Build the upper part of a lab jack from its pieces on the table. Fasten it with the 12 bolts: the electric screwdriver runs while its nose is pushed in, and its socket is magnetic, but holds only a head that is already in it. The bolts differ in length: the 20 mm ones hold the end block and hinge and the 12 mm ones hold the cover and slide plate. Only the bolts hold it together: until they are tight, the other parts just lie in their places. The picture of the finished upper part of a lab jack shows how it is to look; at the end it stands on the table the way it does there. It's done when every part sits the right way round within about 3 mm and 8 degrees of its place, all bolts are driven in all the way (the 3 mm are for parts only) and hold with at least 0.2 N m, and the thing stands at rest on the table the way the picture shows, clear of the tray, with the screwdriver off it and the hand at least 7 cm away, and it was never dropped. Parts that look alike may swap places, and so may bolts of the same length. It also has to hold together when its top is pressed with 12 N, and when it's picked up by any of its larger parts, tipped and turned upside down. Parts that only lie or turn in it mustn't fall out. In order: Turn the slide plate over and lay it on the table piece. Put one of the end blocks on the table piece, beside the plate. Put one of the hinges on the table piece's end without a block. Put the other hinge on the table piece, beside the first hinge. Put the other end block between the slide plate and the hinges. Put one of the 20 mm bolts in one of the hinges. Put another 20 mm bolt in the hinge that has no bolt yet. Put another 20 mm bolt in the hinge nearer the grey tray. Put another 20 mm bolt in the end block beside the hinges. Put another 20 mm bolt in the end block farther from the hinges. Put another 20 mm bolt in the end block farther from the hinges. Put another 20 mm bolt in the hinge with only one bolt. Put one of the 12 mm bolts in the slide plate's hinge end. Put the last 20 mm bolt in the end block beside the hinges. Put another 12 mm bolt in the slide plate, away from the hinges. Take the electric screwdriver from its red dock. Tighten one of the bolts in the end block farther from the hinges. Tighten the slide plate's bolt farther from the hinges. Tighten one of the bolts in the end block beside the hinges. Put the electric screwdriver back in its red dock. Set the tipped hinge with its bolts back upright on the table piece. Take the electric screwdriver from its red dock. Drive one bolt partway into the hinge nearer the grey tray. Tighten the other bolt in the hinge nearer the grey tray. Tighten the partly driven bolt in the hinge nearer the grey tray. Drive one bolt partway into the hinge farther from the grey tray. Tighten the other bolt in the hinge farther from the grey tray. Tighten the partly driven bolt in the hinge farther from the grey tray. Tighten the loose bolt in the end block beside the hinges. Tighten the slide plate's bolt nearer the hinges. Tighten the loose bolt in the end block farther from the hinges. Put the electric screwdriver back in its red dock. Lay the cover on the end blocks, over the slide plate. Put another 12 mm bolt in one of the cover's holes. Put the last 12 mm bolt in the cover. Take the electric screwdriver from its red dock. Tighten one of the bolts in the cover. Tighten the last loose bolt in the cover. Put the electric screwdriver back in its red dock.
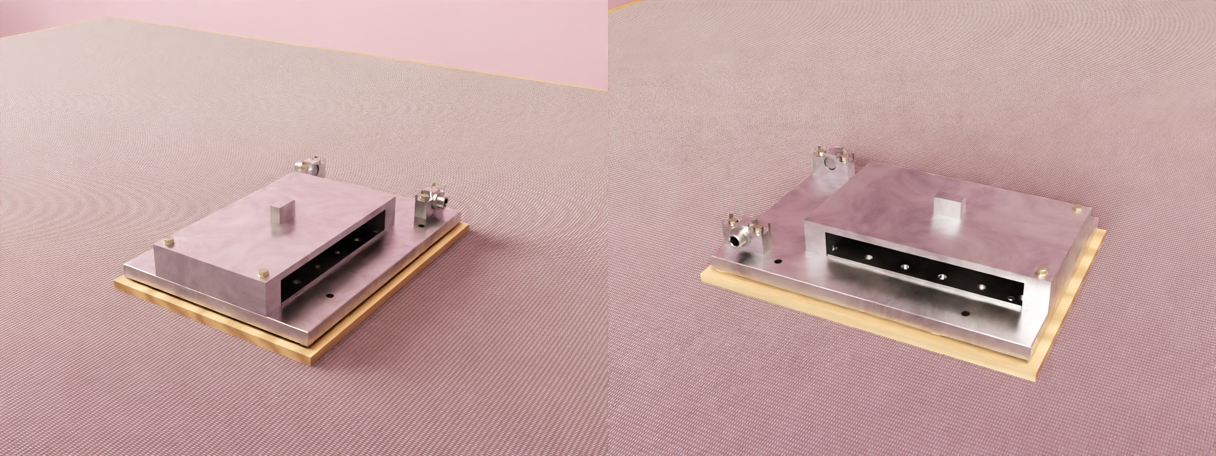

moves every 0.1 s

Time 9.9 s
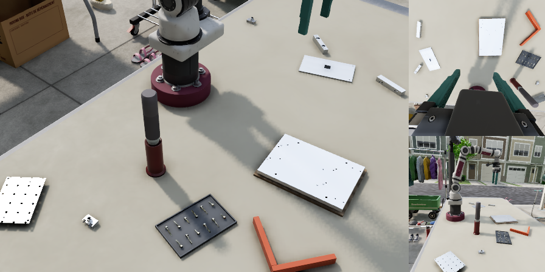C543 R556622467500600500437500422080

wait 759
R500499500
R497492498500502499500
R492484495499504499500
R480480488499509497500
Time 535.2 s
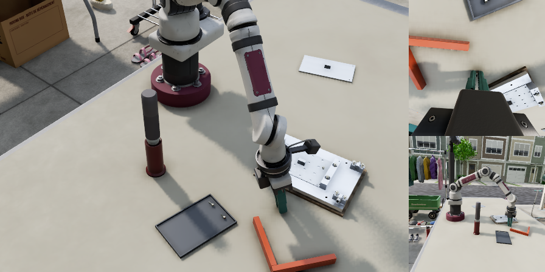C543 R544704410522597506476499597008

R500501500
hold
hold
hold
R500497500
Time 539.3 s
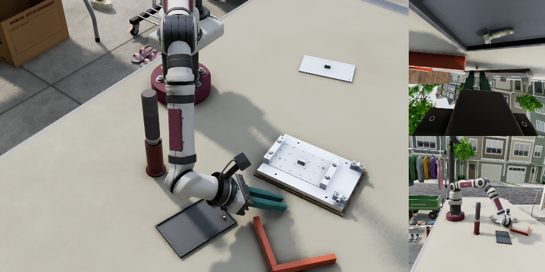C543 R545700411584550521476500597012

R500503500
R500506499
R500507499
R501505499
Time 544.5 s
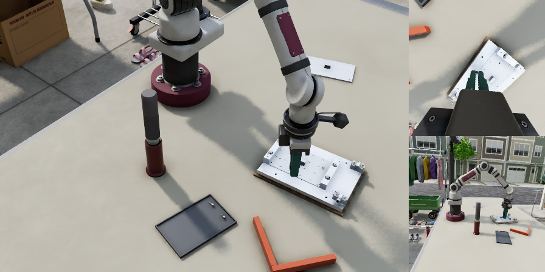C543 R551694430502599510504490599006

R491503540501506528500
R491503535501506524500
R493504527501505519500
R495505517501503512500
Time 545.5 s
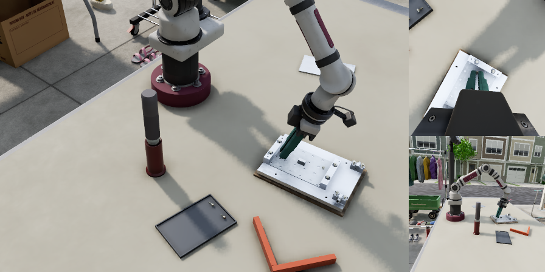C543 R547696445471595511515493599006

R500500500500500501500
hold
hold
hold
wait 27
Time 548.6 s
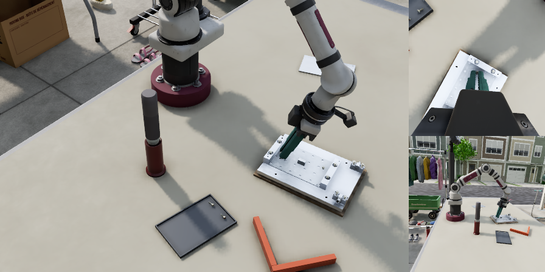C543 R547696445470595511515493599006

R500502499
hold
R499502499
R499502500
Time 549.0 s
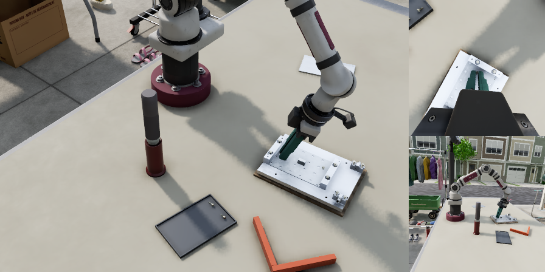C543 R547697444470595511515493599006

hold
R500502500
R500503500
R500503500
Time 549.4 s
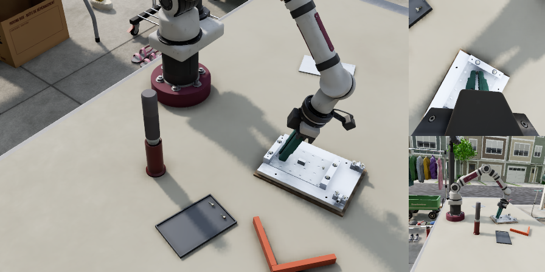C543 R547698444470595511515493599006

hold
hold
hold
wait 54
R500500500500500500515
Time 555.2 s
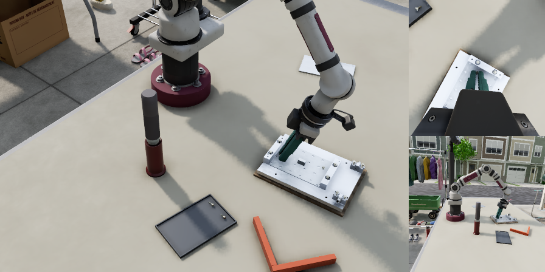C543 R547698444470595511515493599006

R500500500500500500506
hold
hold
R500498500
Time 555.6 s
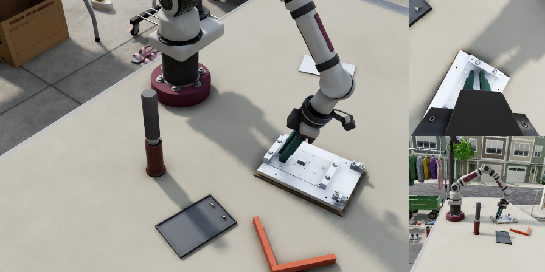C543 R547698444470595511515493599012

R500491500
R500482500
R501470500
R501460501500500500540
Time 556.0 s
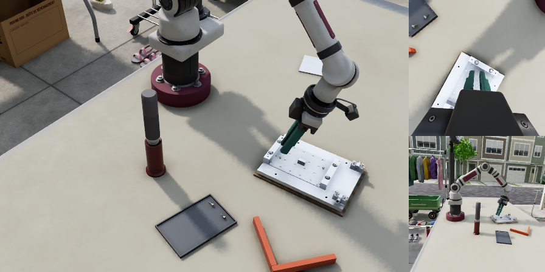C543 R547691444470595511515493599012

R499453500
R496449499501497500500
R490448499502492499500
R482450498503487498500
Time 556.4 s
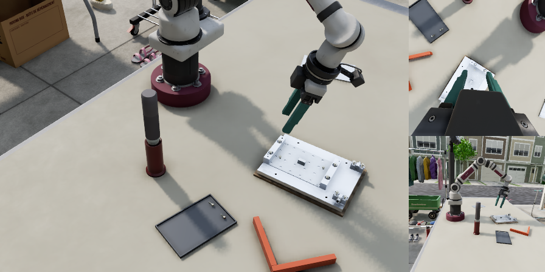C543 R545668444472595510507492599051

R473454497504482496500
R466458496504477495500
R461463496504473495500
R459468495504471495500
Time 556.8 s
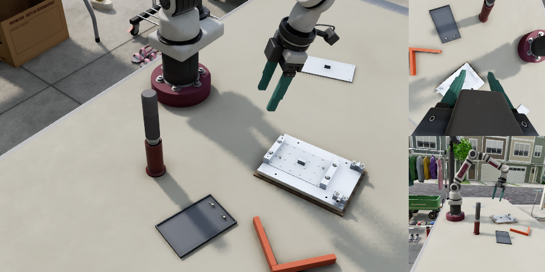C543 R532652442477597506477489597052

R457471495503470495500
R457475496502469495500
R458479496502469496500
R458482496502469497500
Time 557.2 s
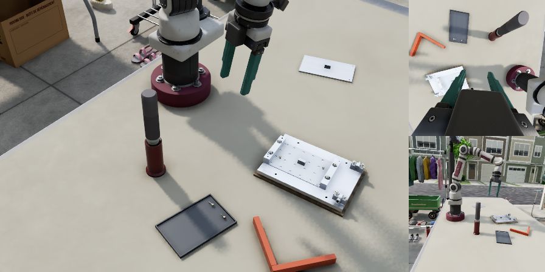C543 R513641440486599500433491574052

R457485495501469497500
R457488495500469497500
R456491497499469498500
R457494498498469498500
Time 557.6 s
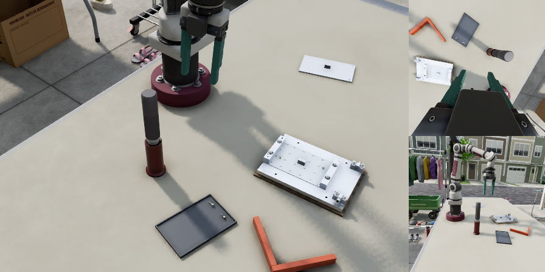C543 R495636438493600494407496537052

R457496498498469499500
R457499497498469499500
R457505498497470500500
R462511498496473500500
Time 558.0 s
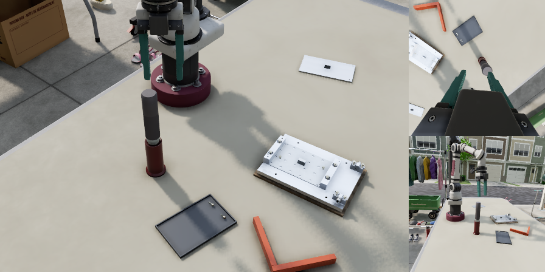C543 R480636437500599489400500500052

R473517499497481501500
R484518499499489501500
R493511499
R497504500
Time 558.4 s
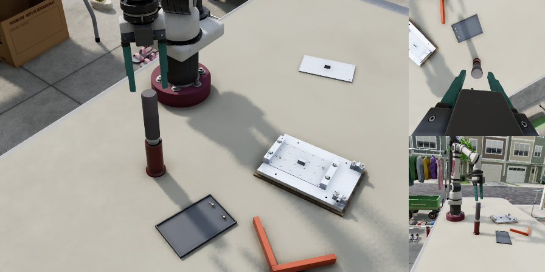C543 R472642436503599486402500480052

hold
R500500500
hold
hold
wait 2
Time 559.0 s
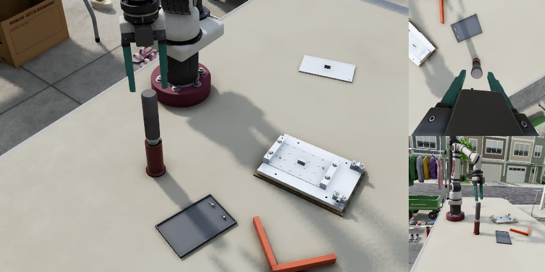C543 R472642436502599486402500481052

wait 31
R500507500
R500520499
R499529499
R499530500
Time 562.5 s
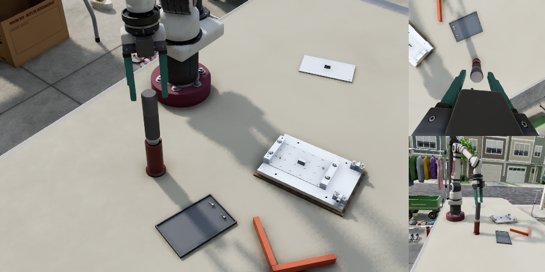C543 R472648436502599487402500481052

R499528501
R500526501499499500500
R500523501
R500521501
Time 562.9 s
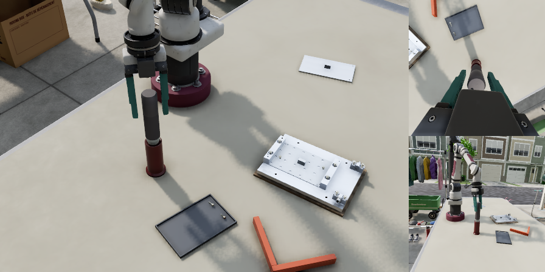C543 R471661436503599486402500480052

R500515500
R500507500
hold
hold
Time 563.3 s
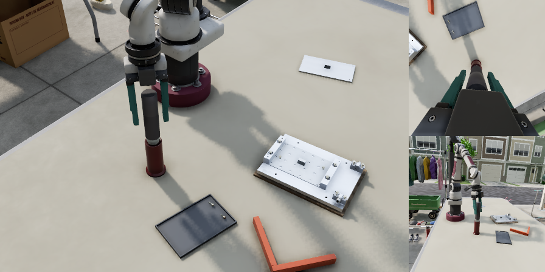C543 R471665436503599486402500480052

R500500500500500500460
R500500500500500500460
R500500500500500500460
R500499500500500500460
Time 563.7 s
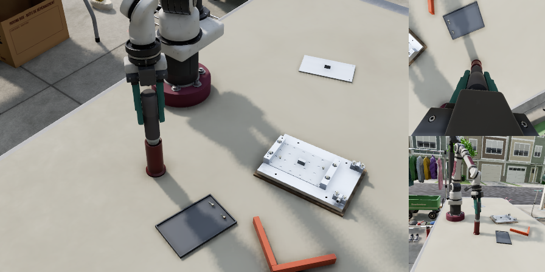C543 R471665437503599486402500480033

hold
hold
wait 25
R500493500
R500485500
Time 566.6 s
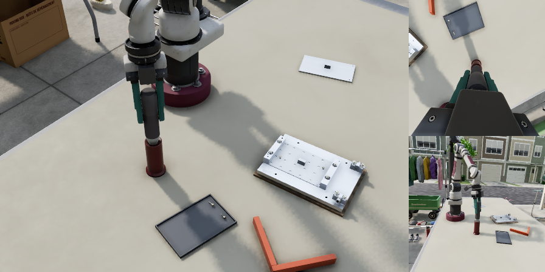C543 R471663436503599486402500480033

R500474500
R501465500
R500457499
R500452499
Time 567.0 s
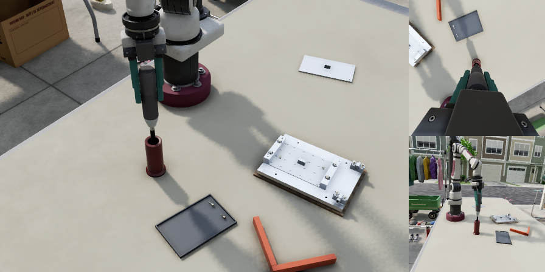C543 R472650437503599486402500480033

R503450499
R510453500
R526467500
R541483501500500500500
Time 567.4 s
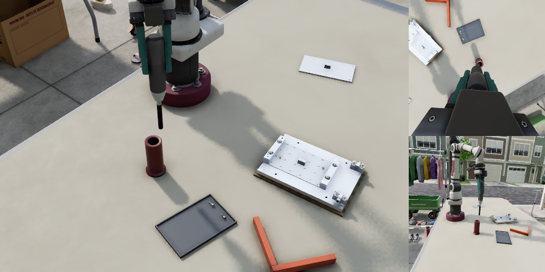C543 R476632437502599486402499480033

R549496502
R551504502
R551509503
R550510504
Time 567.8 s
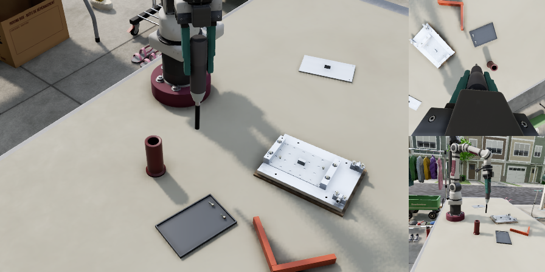C543 R499633438501599486402498480033

R551511505
R552512505
R551513506
R550515507
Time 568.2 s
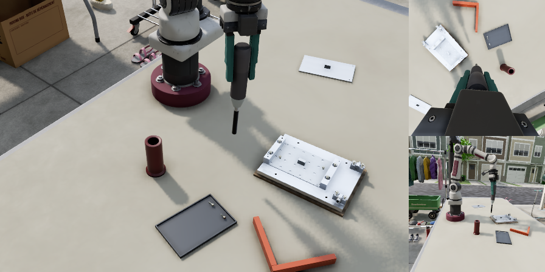C543 R520639440501599486402498480033

R549518508
R547520509
R538523508
R527524506
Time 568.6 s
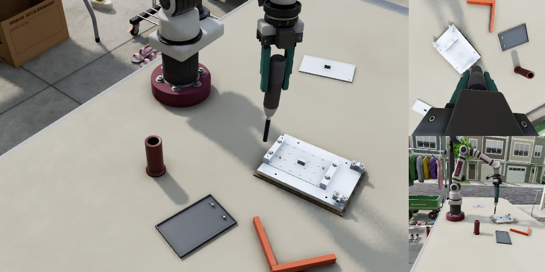C543 R537648443501599486402498480033

R514522504
R505516502
R501509501500500499500
hold
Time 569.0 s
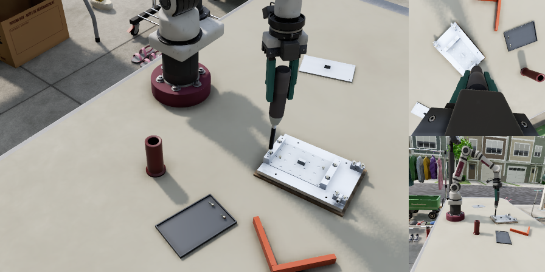C543 R540654444502599486402500480033

hold
hold
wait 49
R500501499
R501502498
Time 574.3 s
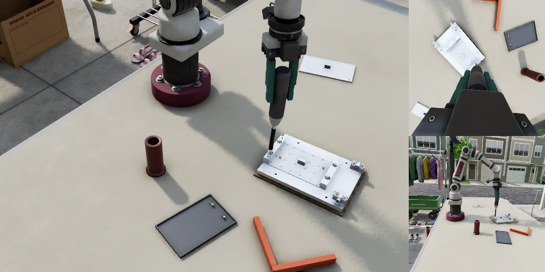C543 R540654444502599486402500480033

R501502498
R500501499
R500501500
hold
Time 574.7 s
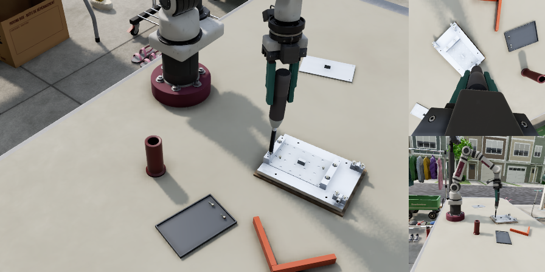C543 R540656443502599486402500480033

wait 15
R500500501
R500502501
hold
R500501500
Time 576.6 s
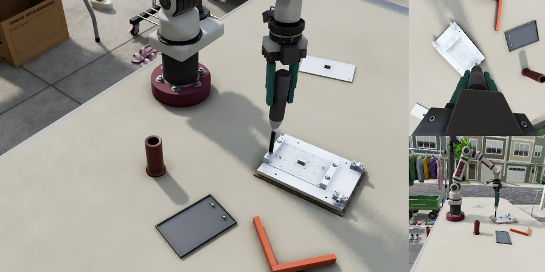C543 R540656444502599486402500480033

hold
R501500500
R501502500
R500503499
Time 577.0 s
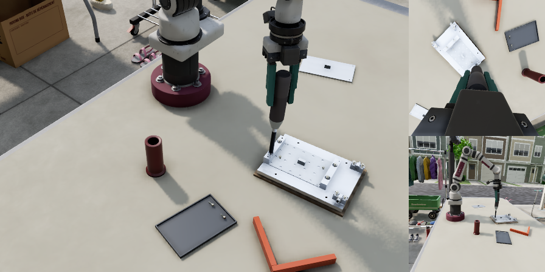C543 R540657444502599486402499480033

R500504499
R500505500
R500505500
hold
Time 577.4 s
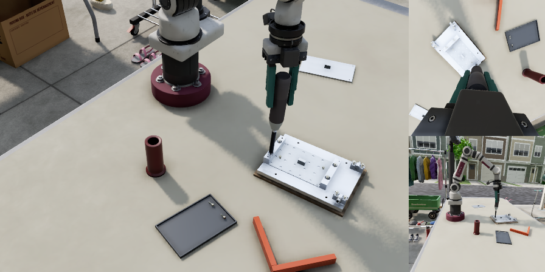C543 R540658444502599486402499480033

hold
hold
hold
hold
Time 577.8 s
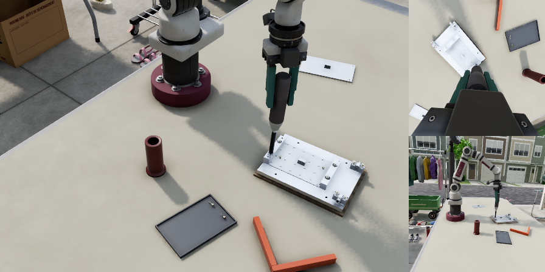C543 R540658443502599486402499480033

R500504500
hold
hold
hold
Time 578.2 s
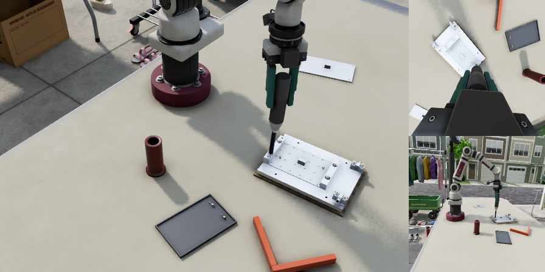C543 R540658444502599486402499480033

hold
R499504500
hold
hold
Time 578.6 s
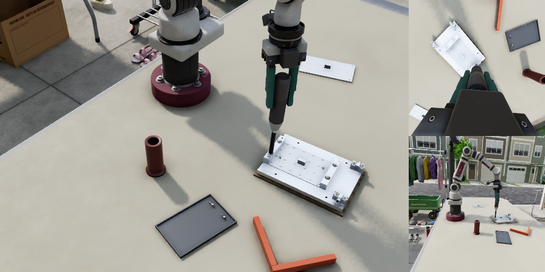C543 R540658443502599486402500480033

R500504500
hold
hold
hold
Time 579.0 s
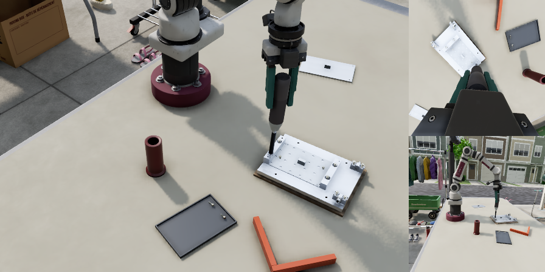C543 R540658443502599486402500480033

hold
hold
hold
R500503501
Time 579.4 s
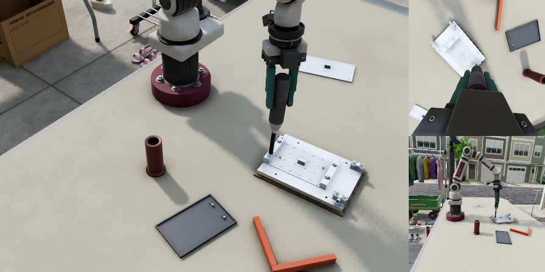C543 R540658443502599486402500480033

hold
R500503500
hold
R500504500
